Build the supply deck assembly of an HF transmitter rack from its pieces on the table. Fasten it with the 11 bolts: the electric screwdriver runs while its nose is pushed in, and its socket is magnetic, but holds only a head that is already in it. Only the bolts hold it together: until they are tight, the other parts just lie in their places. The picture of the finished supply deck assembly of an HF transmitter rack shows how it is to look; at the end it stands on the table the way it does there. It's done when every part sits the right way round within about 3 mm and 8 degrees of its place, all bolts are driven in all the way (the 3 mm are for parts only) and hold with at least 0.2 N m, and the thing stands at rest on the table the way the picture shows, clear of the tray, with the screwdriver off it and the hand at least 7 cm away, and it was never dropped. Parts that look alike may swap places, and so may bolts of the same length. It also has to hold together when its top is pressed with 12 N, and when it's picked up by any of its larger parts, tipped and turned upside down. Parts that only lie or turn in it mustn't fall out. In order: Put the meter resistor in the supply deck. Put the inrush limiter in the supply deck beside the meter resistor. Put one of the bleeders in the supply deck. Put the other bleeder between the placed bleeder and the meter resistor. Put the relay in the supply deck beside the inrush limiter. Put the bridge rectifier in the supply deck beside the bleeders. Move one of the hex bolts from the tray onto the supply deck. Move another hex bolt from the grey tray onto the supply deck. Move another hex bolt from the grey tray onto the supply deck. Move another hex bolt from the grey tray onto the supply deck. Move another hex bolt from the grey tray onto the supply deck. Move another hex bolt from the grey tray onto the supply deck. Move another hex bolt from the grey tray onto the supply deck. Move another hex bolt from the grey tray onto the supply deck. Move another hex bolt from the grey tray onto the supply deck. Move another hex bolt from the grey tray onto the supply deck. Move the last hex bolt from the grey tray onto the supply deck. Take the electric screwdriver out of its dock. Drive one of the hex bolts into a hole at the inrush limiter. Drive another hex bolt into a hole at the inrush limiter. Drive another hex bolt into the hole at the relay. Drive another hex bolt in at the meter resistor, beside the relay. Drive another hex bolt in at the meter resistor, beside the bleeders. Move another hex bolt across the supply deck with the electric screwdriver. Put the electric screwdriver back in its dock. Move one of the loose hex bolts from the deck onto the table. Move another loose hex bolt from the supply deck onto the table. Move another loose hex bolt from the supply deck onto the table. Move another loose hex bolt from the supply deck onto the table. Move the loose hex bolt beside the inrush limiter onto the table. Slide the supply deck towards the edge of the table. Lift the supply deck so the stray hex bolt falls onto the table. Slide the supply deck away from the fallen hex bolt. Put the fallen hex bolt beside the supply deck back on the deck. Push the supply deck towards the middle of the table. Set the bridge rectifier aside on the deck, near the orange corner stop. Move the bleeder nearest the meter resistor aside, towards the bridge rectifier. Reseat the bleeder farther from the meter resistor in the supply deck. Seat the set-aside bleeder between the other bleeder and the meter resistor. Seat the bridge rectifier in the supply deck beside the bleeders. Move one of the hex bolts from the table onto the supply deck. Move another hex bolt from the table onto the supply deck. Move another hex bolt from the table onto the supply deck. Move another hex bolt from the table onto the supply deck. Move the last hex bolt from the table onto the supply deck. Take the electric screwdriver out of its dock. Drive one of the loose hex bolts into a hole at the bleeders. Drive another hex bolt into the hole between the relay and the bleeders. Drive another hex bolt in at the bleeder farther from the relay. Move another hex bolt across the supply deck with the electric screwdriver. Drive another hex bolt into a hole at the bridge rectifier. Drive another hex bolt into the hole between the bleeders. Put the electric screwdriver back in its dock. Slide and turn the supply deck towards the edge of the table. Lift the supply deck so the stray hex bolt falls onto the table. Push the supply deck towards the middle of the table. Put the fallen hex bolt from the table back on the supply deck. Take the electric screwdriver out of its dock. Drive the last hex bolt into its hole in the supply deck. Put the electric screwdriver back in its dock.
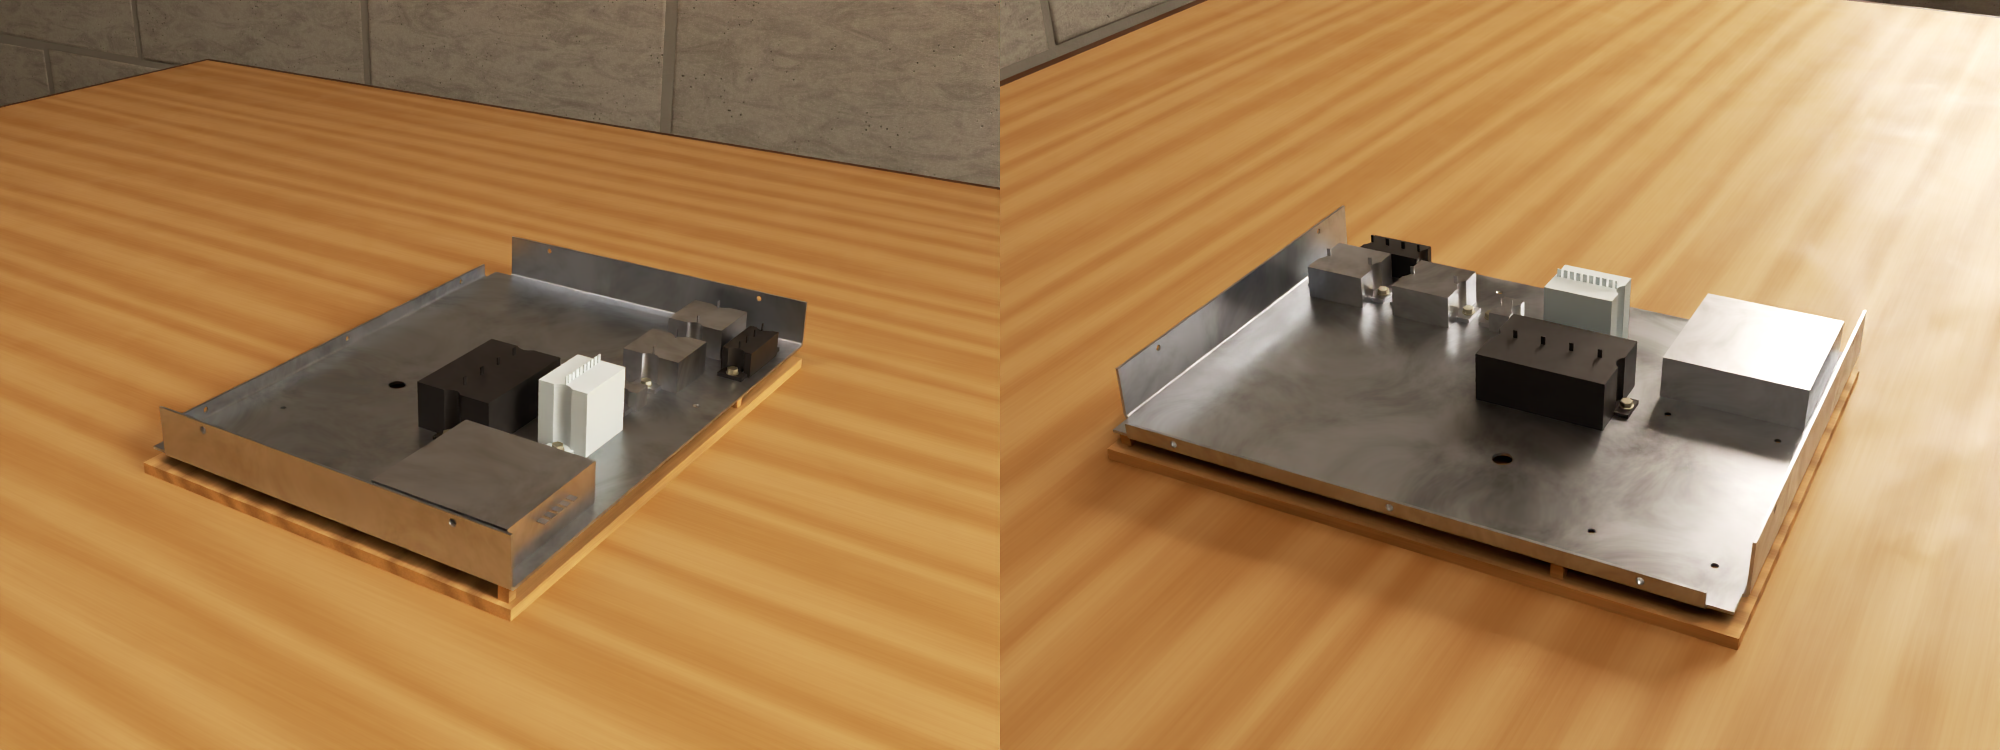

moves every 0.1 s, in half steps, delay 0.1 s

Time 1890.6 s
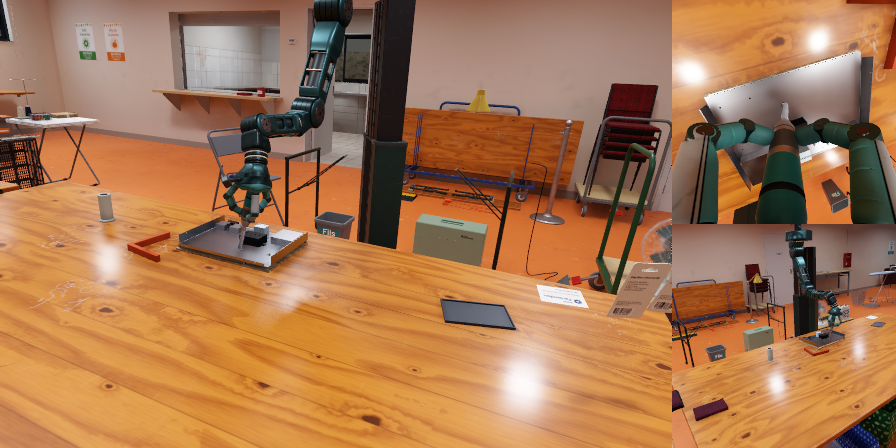C520 R445597520479597511464482592024t500479634i518511634m483510633e480531588

R506496498i486503494m514483485
R509496498i486503494m514483484
R509496498i486503494m515483484
R510498497i486503494m515483484
